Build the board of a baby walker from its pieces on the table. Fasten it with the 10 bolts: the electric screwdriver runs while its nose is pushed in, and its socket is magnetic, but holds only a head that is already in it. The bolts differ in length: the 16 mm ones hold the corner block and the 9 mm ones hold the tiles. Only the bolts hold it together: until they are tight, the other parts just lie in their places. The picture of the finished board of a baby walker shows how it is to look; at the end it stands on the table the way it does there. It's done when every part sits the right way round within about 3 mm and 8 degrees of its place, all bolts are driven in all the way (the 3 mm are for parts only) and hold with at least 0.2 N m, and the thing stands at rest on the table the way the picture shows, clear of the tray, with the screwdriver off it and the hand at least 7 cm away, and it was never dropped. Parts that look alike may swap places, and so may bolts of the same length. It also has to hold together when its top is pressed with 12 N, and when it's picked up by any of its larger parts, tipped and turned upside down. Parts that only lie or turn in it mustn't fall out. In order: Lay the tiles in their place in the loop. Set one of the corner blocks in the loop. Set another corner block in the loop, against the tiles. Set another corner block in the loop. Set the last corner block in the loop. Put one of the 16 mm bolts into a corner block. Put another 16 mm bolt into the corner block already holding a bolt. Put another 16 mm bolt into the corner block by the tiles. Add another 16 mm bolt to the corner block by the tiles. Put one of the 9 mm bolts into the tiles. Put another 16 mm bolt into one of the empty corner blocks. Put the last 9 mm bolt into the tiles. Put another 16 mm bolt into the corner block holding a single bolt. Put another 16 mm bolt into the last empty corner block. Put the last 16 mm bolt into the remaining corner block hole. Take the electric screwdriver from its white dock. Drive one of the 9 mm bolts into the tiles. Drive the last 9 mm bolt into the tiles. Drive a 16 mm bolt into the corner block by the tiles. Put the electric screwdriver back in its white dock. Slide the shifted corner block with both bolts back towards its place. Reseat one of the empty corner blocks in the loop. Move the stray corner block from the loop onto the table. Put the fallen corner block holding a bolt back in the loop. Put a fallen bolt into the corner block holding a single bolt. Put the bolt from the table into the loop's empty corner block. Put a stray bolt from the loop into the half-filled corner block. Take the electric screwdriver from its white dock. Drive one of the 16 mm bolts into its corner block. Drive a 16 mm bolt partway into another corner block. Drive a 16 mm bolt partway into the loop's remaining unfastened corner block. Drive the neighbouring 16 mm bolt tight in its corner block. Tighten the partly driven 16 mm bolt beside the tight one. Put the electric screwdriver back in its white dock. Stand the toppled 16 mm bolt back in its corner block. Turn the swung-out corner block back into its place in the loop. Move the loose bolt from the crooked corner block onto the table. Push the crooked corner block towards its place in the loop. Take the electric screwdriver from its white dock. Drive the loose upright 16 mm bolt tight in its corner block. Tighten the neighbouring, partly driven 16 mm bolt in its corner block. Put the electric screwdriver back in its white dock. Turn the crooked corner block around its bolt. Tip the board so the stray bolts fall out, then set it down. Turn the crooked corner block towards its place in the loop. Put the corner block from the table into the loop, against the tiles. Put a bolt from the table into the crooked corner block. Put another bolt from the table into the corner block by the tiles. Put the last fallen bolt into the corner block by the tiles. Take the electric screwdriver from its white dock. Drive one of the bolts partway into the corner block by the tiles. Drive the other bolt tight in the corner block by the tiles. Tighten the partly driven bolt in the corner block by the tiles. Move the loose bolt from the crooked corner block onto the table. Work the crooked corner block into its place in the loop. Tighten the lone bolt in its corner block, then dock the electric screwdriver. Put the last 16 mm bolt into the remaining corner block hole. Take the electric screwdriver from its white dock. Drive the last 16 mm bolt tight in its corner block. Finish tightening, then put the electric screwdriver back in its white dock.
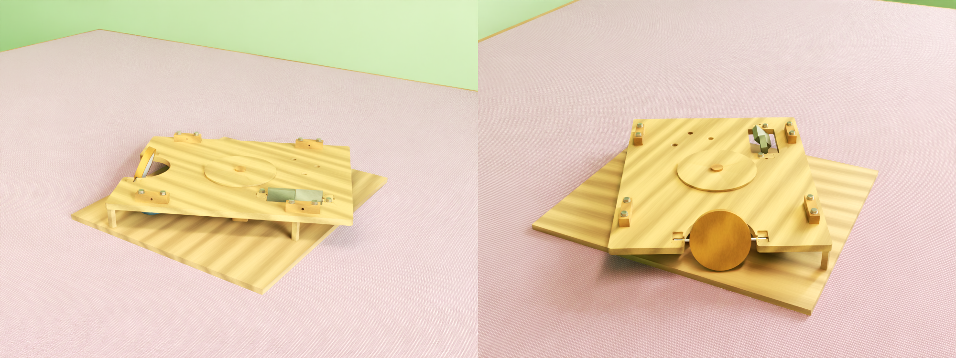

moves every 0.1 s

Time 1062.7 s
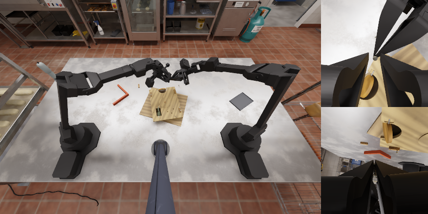C560 R515639378416554504513527404002 L514633376553577536559497420015 E500560

L507490502
L507490502
hold
L506489501
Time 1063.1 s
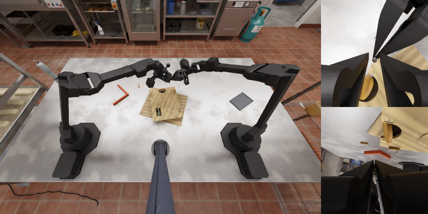C560 R515639378416554504513527404002 L515633377553577536559497420015 E500560

L505489501
L505489501502500497485
hold
hold
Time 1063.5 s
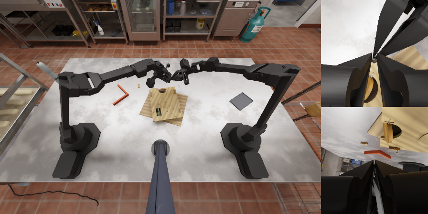C560 R515639378416554504513527404002 L515634377553577536559497420006 E500560

hold
hold
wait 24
R498490503502500502515 L503487500
R498488502502500502509 L502484500
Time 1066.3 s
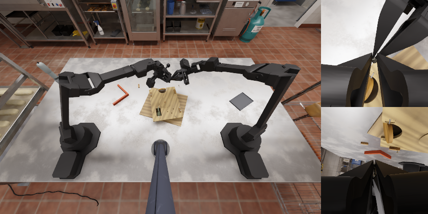C560 R515639378416554504512527405007 L515634377553576537559497420006 E500560

R498487502 L501481501502500497500
R498486502
R500485502
R505481501503500502500
R512476499504499502500 L500479500
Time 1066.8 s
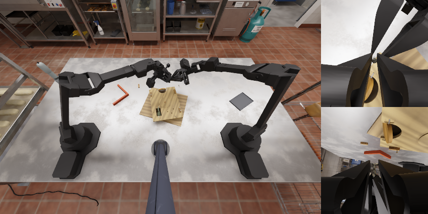C560 R515639378416554504513527404011 L515634377553576537559497420006 E500560

R519473497508496500500 L496473498
R522473495512492498500 L490469495502500498500
R519477492515489496500 L479470492500501502500
R515482490517486494500 L469475490498502506500
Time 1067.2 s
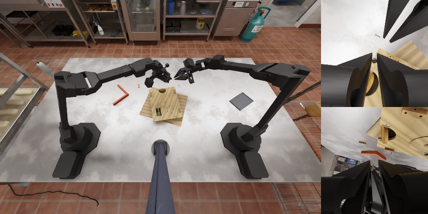C560 R521636376418557502522535409011 L512632375551579535559498419006 E500560

R510486488518485494500 L459486488496503511500
R507488487518484493500 L453495487494503514500
R507489488518484493500 L450500484492504516500
R507489488518483493500 L450503482492504516500
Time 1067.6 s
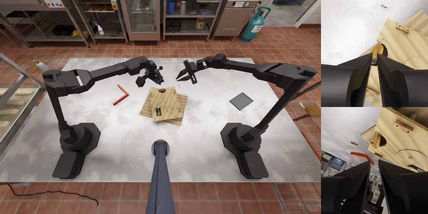C560 R524636373423564499540547422011 L498637370536590525555502417006 E500560

R508489489518483493500 L453505481491504515500
R510489490517483493519 L459508483492504513500
R510489491517483493500 L470515488493503510500
R510489492517483493500 L480518493496502506500
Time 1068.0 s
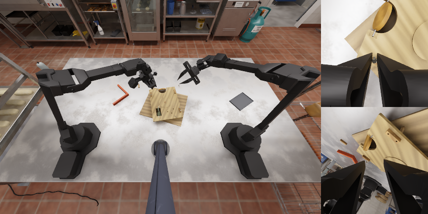C560 R528637370430572496559554439029 L485645365521597515551502414006 E500560

R510489493517483493500 L490515497
R510489493517483493500 L496510498
R511489494517483493500 L500504500500500499500
R511488495517483493500
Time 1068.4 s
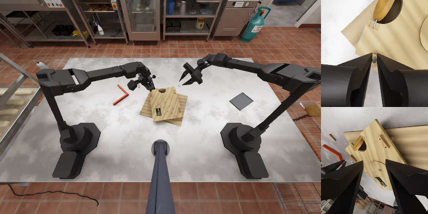C560 R531638368438578496573556461030 L483649364520597513551501414006 E500560

R512488495517483493500 L501498501
R513489495516482493500
R514489495516482492500
R514489496515482492500
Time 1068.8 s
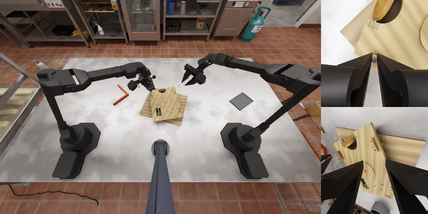C560 R536638367447585497584552485030 L483649364520597513551501414006 E500560

R515489497515482492500
R515489498515482492500
R516488499515482491500
R516487499515483491500
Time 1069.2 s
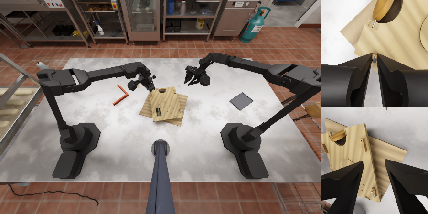C560 R541638367457590500590543509030 L483649364520597513551501414006 E500560

R516487500515482491500
R516487500515482491500
R516487501514482491500
R516486502514482490500
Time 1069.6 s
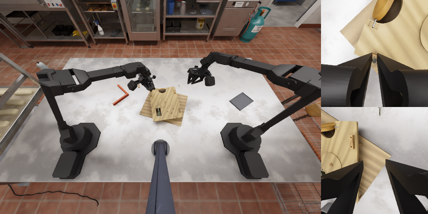C560 R546638367466594505590530533030 L483650364520597513551501414006 E500560

R517485503513482490500
R517484504513482489500
R517483505513483489500
R516482505513483490500
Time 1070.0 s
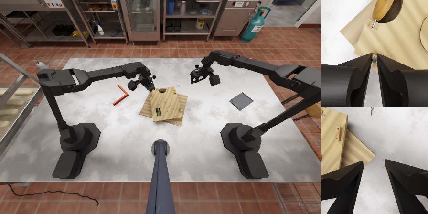C560 R552637368478597510584513553030 L483650364520597513551501414006 E500560

R514481506513484491500
R513482505511486492500
R510484504509490494500
R507486502507493496500
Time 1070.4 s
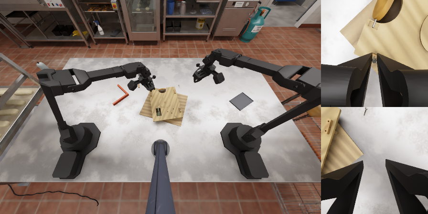C560 R555635370486598517576500565030 L483650364520597513551501414006 E500560

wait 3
R500489499
hold
hold
R500489499502499501500
hold
hold
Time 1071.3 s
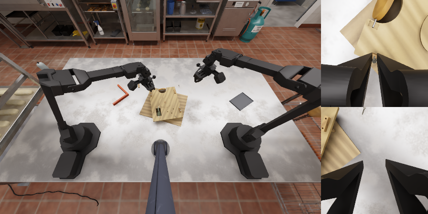C560 R556634370487598518574498567030 L483650364520597513551501414006 E500560

hold
hold
L501495502501500499500
hold
hold
R499489501
hold
hold
hold
hold
hold
hold
L501495502
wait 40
L501496502
L500498501
L499499501
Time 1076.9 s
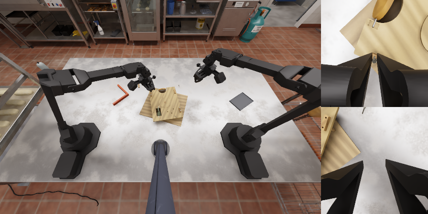C560 R556634370487598517574498567030 L483650364519597513551501414006 E500560

L498500501
L499499501
L500498502
L501498502
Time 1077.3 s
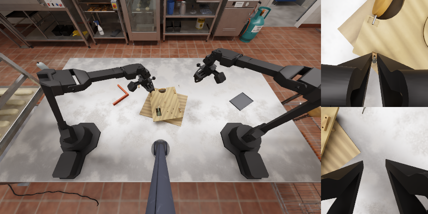C560 R556634370487598517574498567030 L483652363519597512551501414006 E500560

L501498502
L500499502
hold
L500499501
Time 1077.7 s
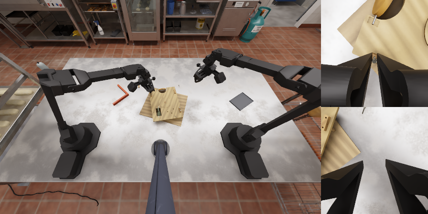C560 R556634370487598517574498567030 L483652363520597513551501414006 E500560

hold
L501497502
hold
hold
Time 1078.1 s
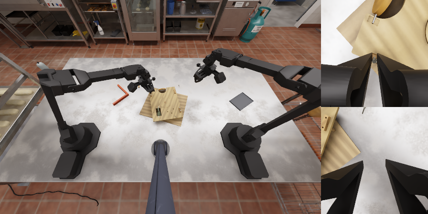C560 R556634370487598517574498567030 L483653363519597513551501414006 E500560

hold
hold
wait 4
L503494504
L504494505
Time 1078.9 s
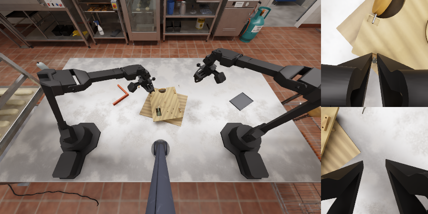C560 R556634370487598517574498567030 L482653363519597513551501414006 E500560

L504493506
L504493506
L502496504
L500499502
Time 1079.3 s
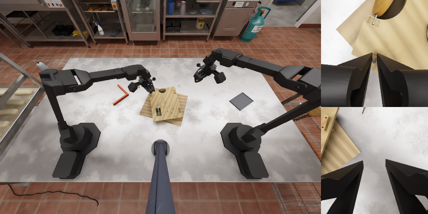C560 R556634370487598517574498567030 L483654364519597512551501414006 E500560

hold
L500498501
hold
hold
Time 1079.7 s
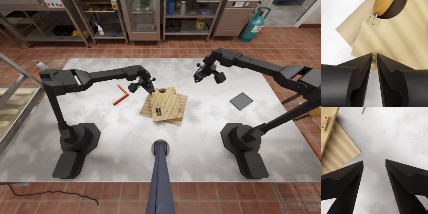C560 R556634370487598517574498567030 L483654364519597513551501414006 E500560

hold
hold
hold
hold
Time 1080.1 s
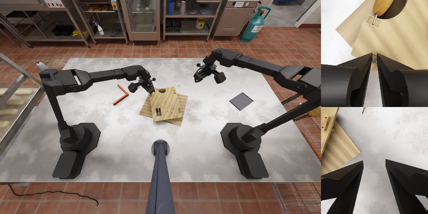C560 R556634370487598517574498567030 L483654364520597513551501414006 E500560

hold
hold
hold
hold
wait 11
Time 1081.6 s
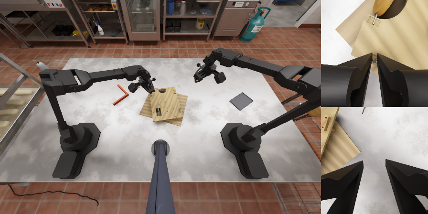C560 R556634370487598517574498567030 L483654364520597513551501414006 E500560

L500495501501500499514
R497492503502497501500 L501492502501500499505
R495494504502495500500 L502488502502500498500
R493495506502490499500 L503486503
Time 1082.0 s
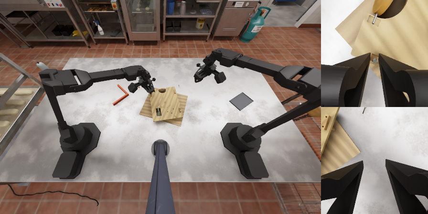C560 R556634370487598517573497569030 L483655364519597513551501414011 E500560

R491496507502486498500 L503485503
R491496508503482497500 L503478503503500497500
R490496508503479497500 L503468503503500496500
R490496509504478496500 L498456505504499496500
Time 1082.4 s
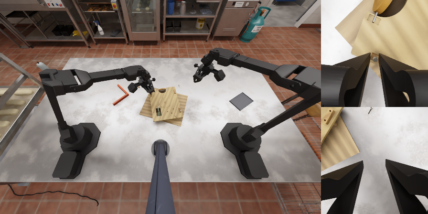C560 R555635371488598516559494581030 L482654364519597512551501414011 E500560

R490496509504477496500 L490446508504497495519
R489497509503477496500 L474446511503493496500
R489497509503477497500 L457452514502489497500
R489498510503477497500 L443461515501486499500
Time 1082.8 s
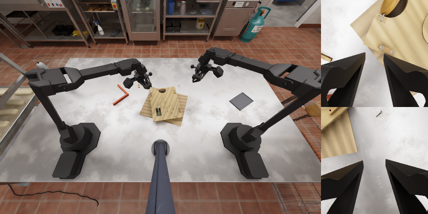C560 R552636373489598515535490593030 L476643365519597514555501416029 E500560

R489497510503477497500 L437467515500484499500
R489498509503477497500 L436470512500484499500
R489498509503477497482 L437472509501484499500
R489498509503477497500 L442475505501485499500
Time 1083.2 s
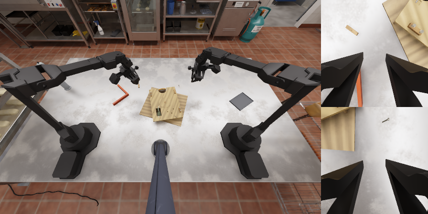C560 R550638376490599514508487599028 L456637369515598515569500427030 E500560

R489498509503477497500 L448479501501487499500
R489498509503476497500 L458482499501490499500
R489498509503476497500 L469485498502493499500
R489499509503476497500 L482487499502496498500
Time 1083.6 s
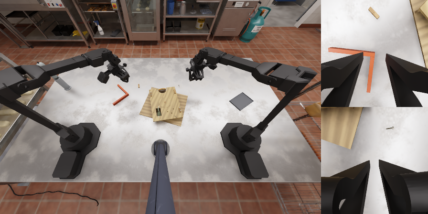C560 R547640378491599512480486597012 L442634370513598516577500436030 E500560

R489499509502477497500
R489499509502477497500 L497489500502499498500
R489499509502477497500
R489499508503477498500
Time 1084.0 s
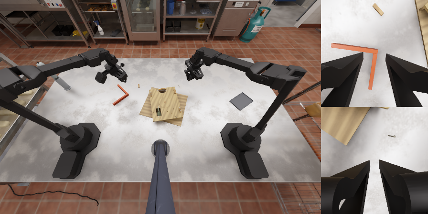C560 R545642380492599510454487588012 L439634370513598516578500438030 E500560

R489499508503477498500
R489499508503476498500
R489499509502476498500
R490500508502476498500
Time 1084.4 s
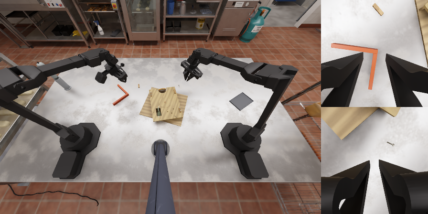C560 R542644381493599510432488572012 L439634370513598516578500438030 E500560

R490500508502477498500
R489500508502477498500
R489500508502477498500
R489500508502477498500
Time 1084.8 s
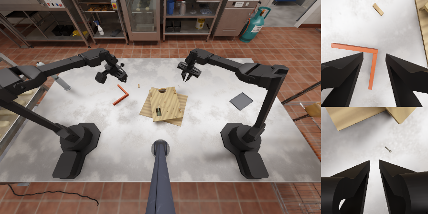C560 R540647383494600508414491551012 L439634370513598516578500438030 E500560

R490500507502476498500
R490500507502476498500
R490500507502476498500
R489500507502477499500
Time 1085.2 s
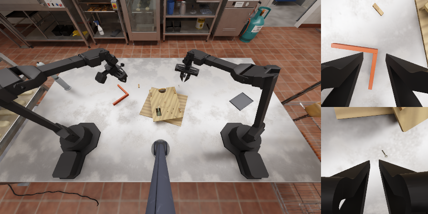C560 R538650385496600507403494526012 L439634369513598516578500438030 E500560

R489501506502477499500
R489501506502477499500
R489501506501478499500
R489502507502479499500
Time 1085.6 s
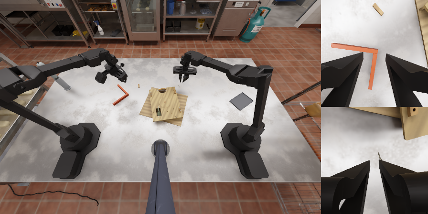C560 R535653386496600506400496499012 L439634369513598516578500438030 E500560

R490504507502481499500
R492511505501483499500
R495518503501486499500
R496519502501491500500
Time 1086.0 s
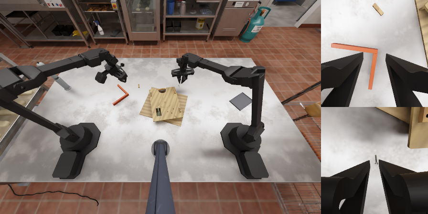C560 R534658387498600504402499479012 L439634369513598516578500438030 E500560

R497516501
R498510500
hold
hold
